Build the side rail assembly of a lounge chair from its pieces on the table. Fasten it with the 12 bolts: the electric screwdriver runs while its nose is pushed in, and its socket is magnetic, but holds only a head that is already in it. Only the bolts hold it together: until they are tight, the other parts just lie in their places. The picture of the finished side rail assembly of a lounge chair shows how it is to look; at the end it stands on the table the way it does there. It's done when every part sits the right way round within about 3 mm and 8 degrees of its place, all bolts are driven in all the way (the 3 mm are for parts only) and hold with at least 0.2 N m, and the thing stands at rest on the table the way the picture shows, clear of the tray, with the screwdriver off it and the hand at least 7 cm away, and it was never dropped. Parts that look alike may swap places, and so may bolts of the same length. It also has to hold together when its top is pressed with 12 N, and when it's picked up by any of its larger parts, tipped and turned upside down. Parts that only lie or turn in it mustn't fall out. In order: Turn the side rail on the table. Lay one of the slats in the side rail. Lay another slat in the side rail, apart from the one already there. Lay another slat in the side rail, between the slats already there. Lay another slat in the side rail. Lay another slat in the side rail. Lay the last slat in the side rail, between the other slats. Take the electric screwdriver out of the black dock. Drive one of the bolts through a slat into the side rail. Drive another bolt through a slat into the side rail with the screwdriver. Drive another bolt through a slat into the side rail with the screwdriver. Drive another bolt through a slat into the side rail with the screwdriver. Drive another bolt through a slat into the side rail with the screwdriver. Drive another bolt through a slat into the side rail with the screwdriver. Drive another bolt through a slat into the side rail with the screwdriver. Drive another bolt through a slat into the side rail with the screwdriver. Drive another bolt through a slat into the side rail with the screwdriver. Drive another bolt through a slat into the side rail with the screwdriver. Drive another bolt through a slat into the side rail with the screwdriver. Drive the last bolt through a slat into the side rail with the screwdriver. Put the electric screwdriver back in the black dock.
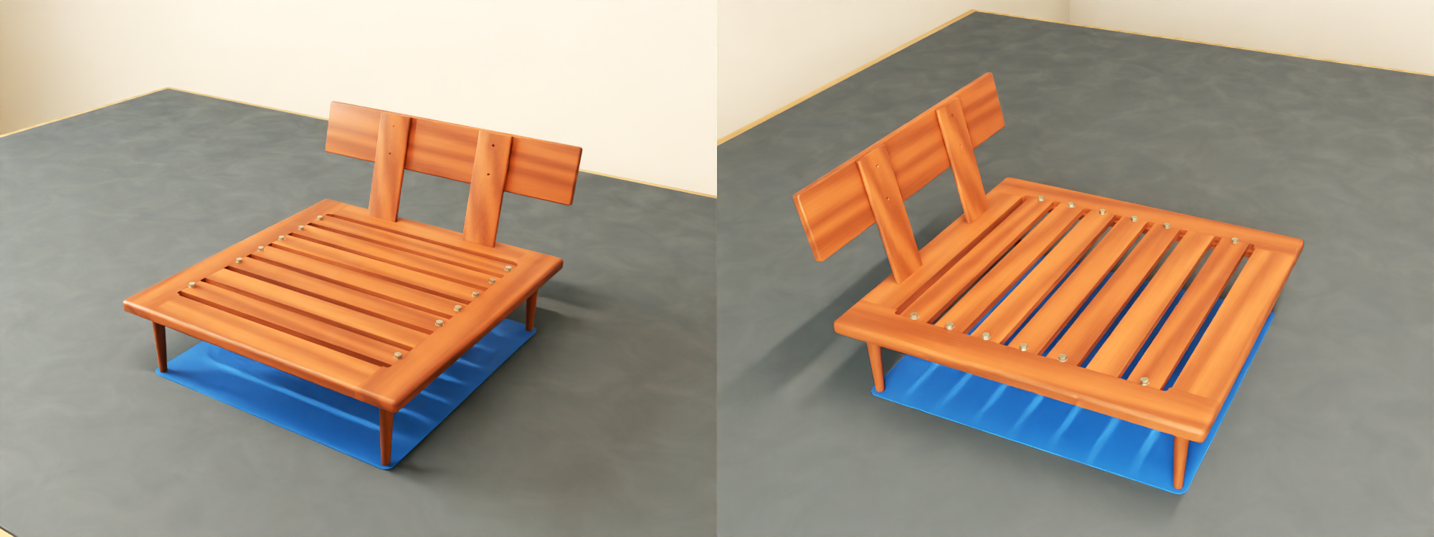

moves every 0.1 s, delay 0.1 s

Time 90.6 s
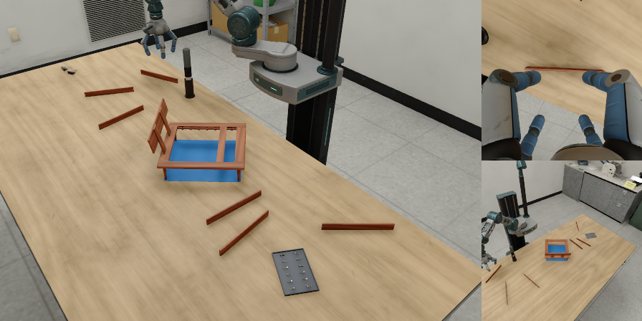C537 R400713748500600500469500595097t500442657i558500657m500558658r442500657e458614721

hold
R500500500500500500500
hold
R499500499
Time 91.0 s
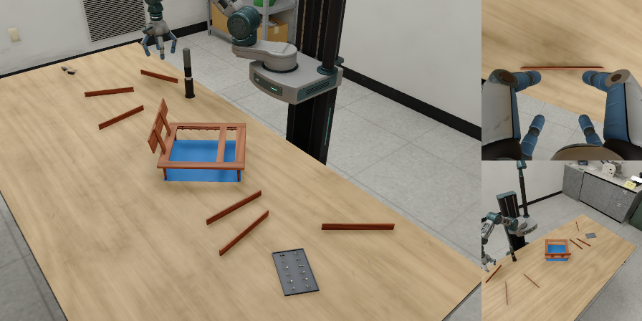C537 R400714749500600500470500596097t500442657i558500657m500558658r442500657e457615721

hold
R500500500
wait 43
R500503499
R500511498
R499521496
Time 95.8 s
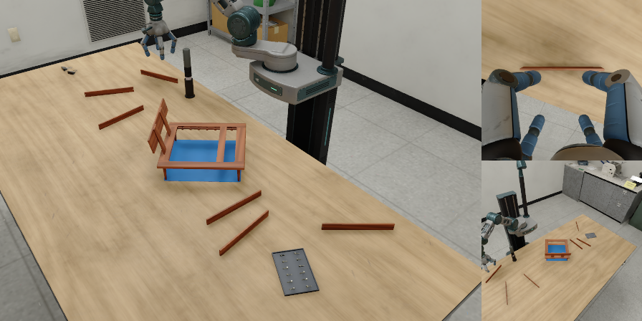C537 R400714749500600500470500595097t500442657i558500657m500558658r442500657e457615721

R498529494
R498535493
R499538494
R500536497
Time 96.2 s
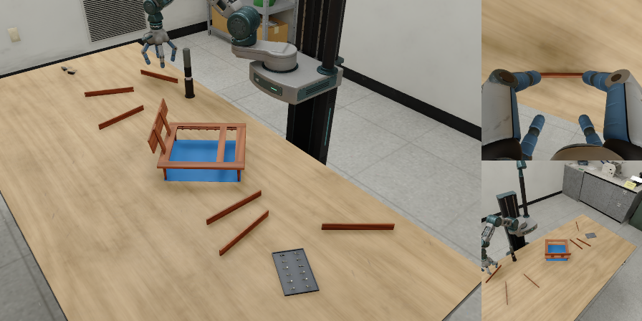C537 R399725747501600500470501595097t500442657i558500657m500558658r442500657e453620722

R500530500
R500523501
R500516501
R500509501
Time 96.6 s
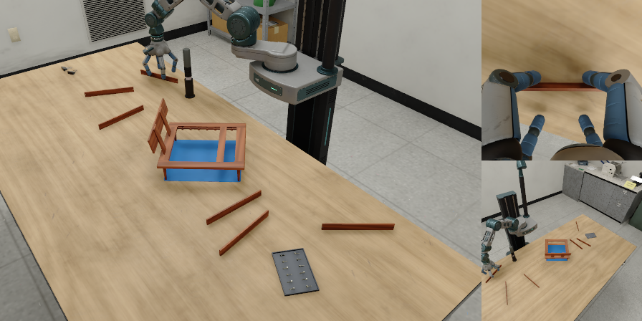C537 R399739746501600500470501595097t500442657i558500657m500558658r442500657e448628724

hold
hold
R500500500
Rt500511500i489500500m500489500r511500500
Rt500512500i488500500m500488500r512500500
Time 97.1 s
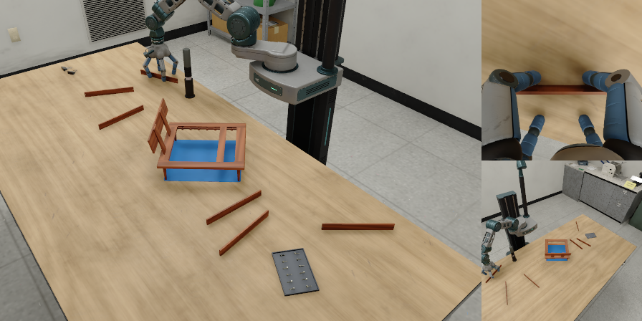C537 R399741747500600500470500595097t500442657i558500657m500558658r442500657e448628724

Rt500507500i493500500m500493500r507500500
Rt500503499i494500499m500494499r506500499
Rt500507499i488500498m500488498r512500498
Rt500511498i483500496m500483496r517500496
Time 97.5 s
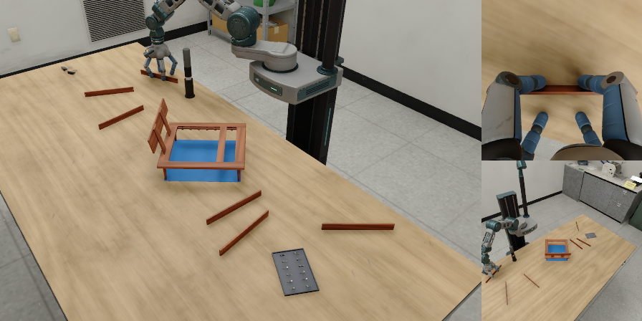C537 R399741747500600500470500595076t500452657i547500657m500547657r453500657e448628724

Rt500511498i485500496m500485496r515500496
Rt500497501i506500501m500506501r494500501
Rt500493502i511500503r489500503
hold
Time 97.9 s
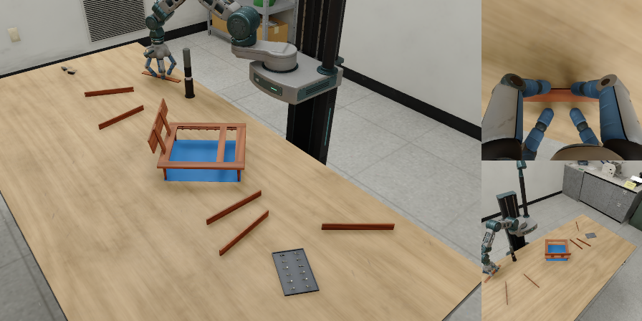C537 R399741747500600500470500595053t500462656i534500654m500534654r466500654e448628724

hold
hold
Rt500505500i495500500m500496500r504500500
Ri495500500
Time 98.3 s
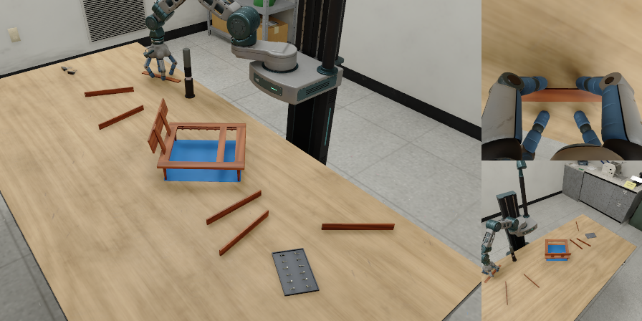C537 R399741747500600500470500595070t500456657i544500657m500544657r456500657e448628724

Rt500505500i495500500
Rt500502500m500498500r503500500
Rt500505498i492500498m500493498r508500498
Rt500509498i487500497m500487497r513500497
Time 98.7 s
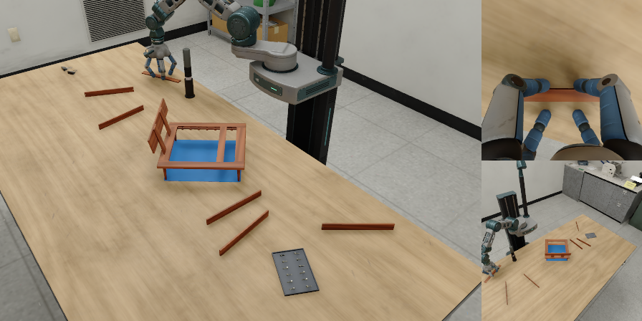C537 R399741747500600500470500595059t500461657i538500657m500539657r461500657e448628724

Rt500499501i501500501m500500501r500500501
hold
Rt500495501i508500502r493500502
hold
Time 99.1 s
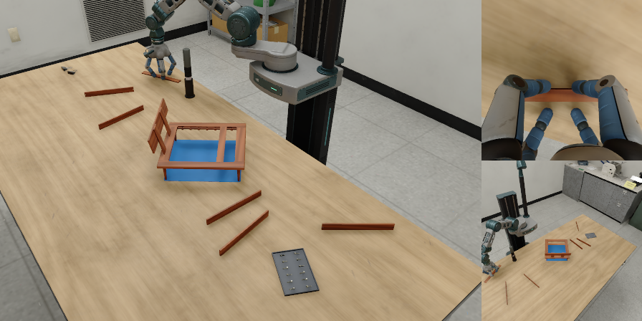C537 R399741747500600500470500595058t500461658i538500658m500538657r462500657e448628724

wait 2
Rt500496500i504500500m500505500r496500500
R500502500
R500503500
R500503500m500501500r498500500
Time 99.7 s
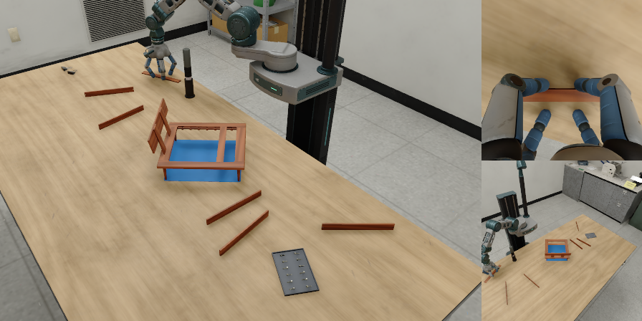C537 R399741747500600500470500595065t500458657i542500658m500542658r458500658e448628724

R501503500t500499500
R501504500m500501500
Ri502500500
R500503500
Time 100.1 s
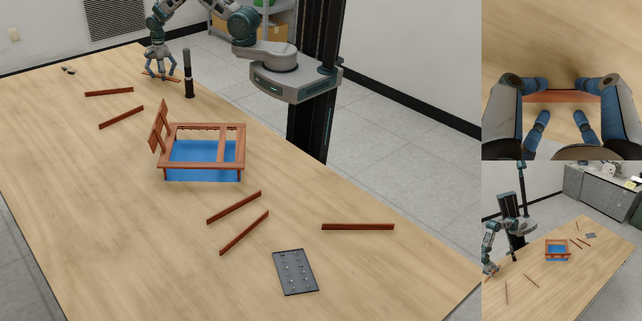C537 R399742747500600500470500595068t500457657i543500657m500543657r457500657e448628724

Rt500505500i495500500m500496500r504500500
Ri496500500
Rt500509500i492500500m500492500r508500500
R501503500t500503499i493500498m500493498r508500498
Rt500506498i485500496m500488497r515500496
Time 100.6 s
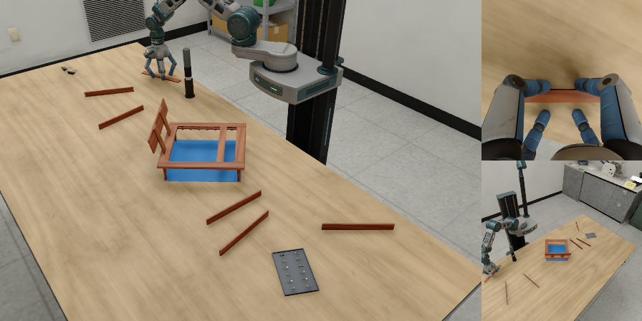C537 R399742747500600500470500595054t500464657i539500657m500537657r459500658e448629724

Rt500509497i482500495m500485495r520500494
Rt500507498i488500497m500489497r515500496
Rt500504499i495500499m500496499r506500499
Rt500503500i496500500m500497500r503500500
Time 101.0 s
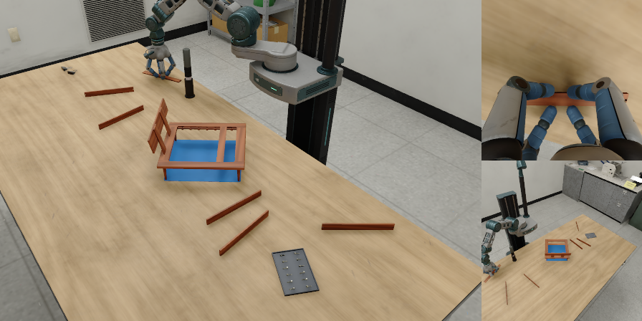C537 R399742746500600500470500595034t500471655i525500653m500525653r476500653e448629724

R500500500t500504500i496500499m500496500r503500500
Rt500504499i494500498m500495499r505500499
Rt500504499i494500498m500495499r505500499
Rt500503499i493500498m500495498r506500498
Rt500503500m500494498
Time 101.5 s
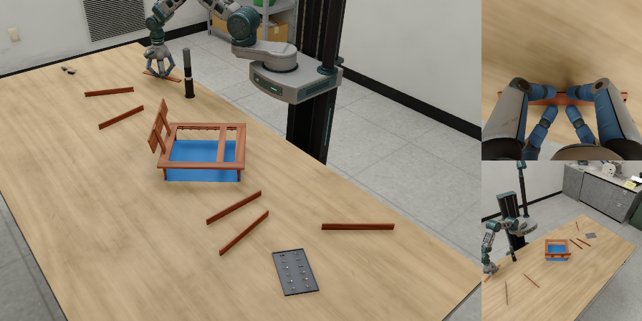C537 R399742746500600500470500595028t500475654i524500654m500522654r478500654e448629724

Rt500501500i495500498m500497499r503500499
Ri494500498m500495499r505500499
R500500500t500502499i493500497m500495498r505500498
hold
R500501500
R500502500
R500503500m500494498
R500504500
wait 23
R500502500
R500495499
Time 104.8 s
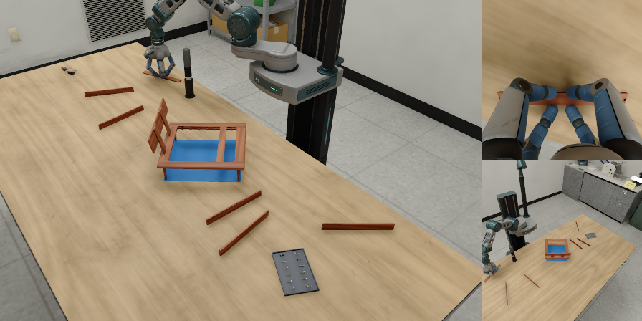C537 R399742747500600500470500595028t500476654i524500654m500522654r478500654e448629724

R499487495500499500500
R497480483500496500500
R494479470500493500500
R491480458500490500500
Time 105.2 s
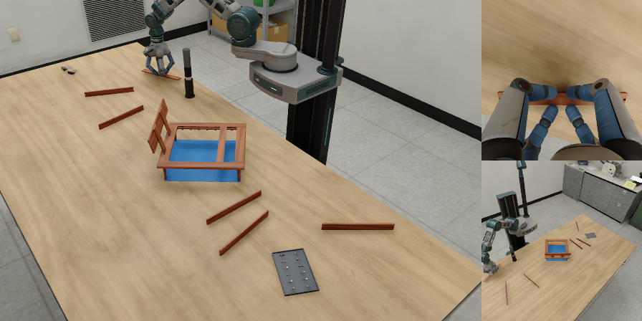C537 R398736742500600500467500594028t500476654i524500654m500522655r478500654e449624719

R491482452500488499500
R493482449500487499500
R495482448500487500500
R496481446500487500500
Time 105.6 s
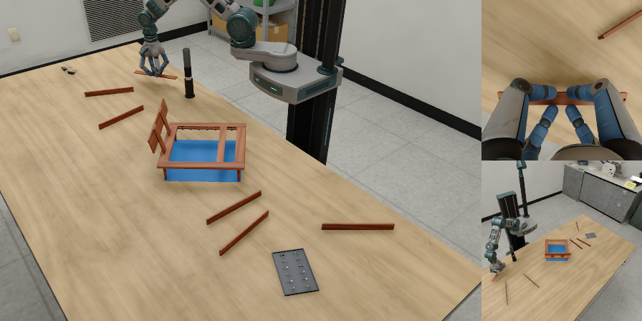C537 R395729725500600500453500588028t500476654i524500654m500522655r478500654e449619709

R498481445500487500500
R499481445500486500500
R500480446500486500500
R502481446500487499500
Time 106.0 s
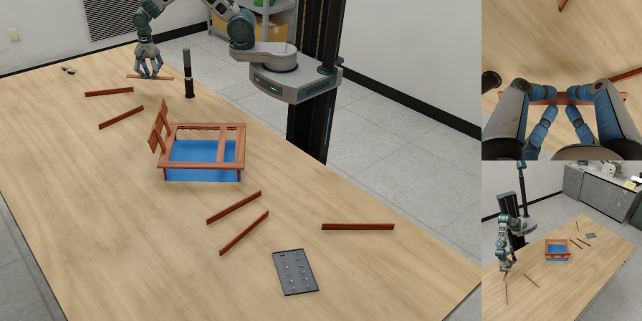C537 R394720699499600500435499576028t500476654i524500654m500522655r478500654e453612692

R503482447500487499500
R506482447499486499500
R509480448499486500500
R513479450500486500500
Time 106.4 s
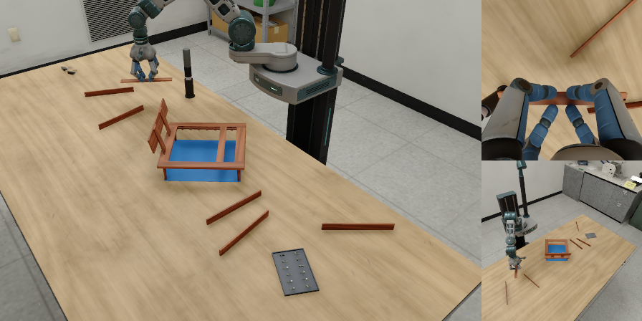C537 R396712677500600500421500561028t500476654i524500654m500522655r478500654e457608681

R515480451500486500500
R517482451500486500500
R518483451500486499500
R521482451500487499500
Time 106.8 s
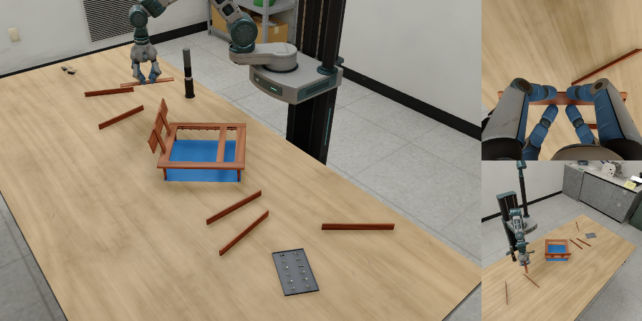C537 R402704656500600500410499544028t500476654i524500654m500522655r478500654e465605671

R522480451500486500500
R523480453500486500500
R525481455500486499500
R526481456499486499500
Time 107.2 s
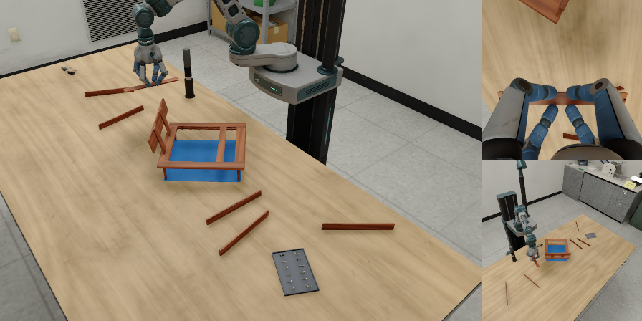C537 R410697638500600501404499528028t500476654i524500654m500522655r478500654e470602665

R529479457499485500500
R531481458500485500500
R533485458500485500500
R534489459500485499500
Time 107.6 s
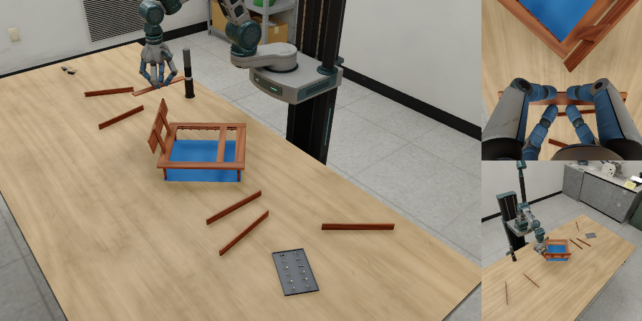C537 R422689620500600500400500507028t500476654i524500654m500522655r478500654e478600659

R537493461500485499500
R538500463500485500500
R539508464500485500500
R539517467500485499500
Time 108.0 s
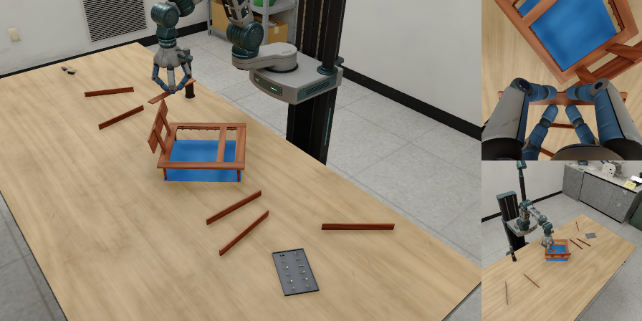C537 R439686602500600500402500482028t500476654i524500654m500522655r478500654e487599651

R540524469500485499500
R540527472500486500500
R541527474499486500500
R542527475499486500500
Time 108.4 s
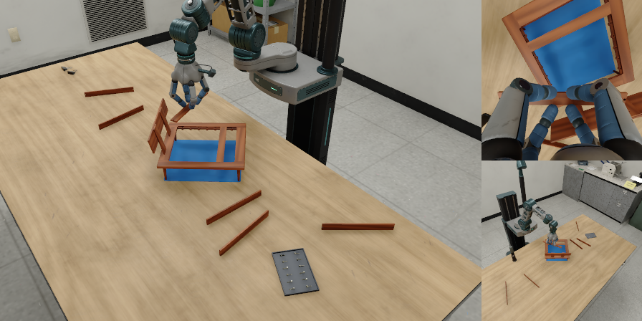C537 R456696589500600501408500462028t500476654i524500654m500522655r478500654e491600642

R543527477499486500500
R544526480500486500500
R543525484500486500500
R539524487500487500500
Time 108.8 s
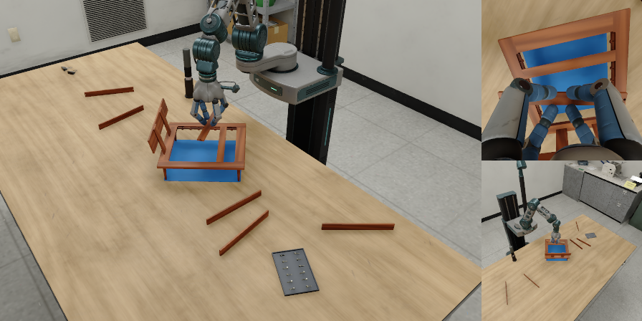C537 R474708580500600501418500443028t500476654i524500654m500522655r478500654e496601633

R533522489499489499500
R526520491499492499500
R518517493500494500500
R509514496500497500500
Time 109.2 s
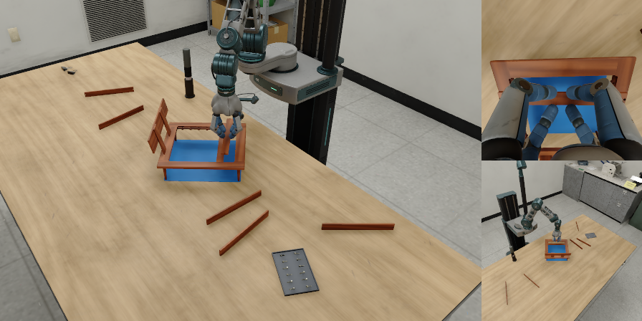C537 R487717575500600500427500432028t500476654i524500654m500522655r478500654e500604626

R503511499r505500498
R500506501
hold
hold
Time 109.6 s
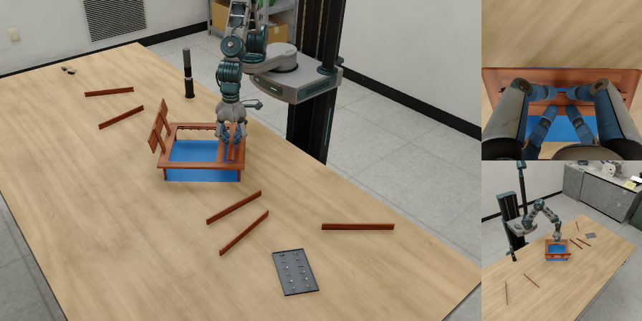C537 R488721575500600500428500431028t500476654i524500654m500522655r478500654e500605624

hold
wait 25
R499501500499500500500
R497503501
R497503502498500501500
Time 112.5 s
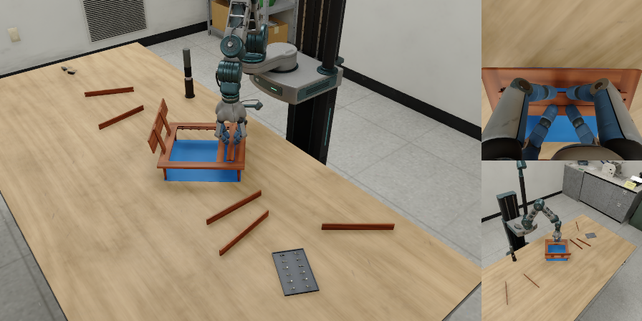C537 R488721574500600499428500431028t500476654i524500654m500522655r478500654e500605624

R497502502
R498502502498500500500
R499504501
R500504500499500500500
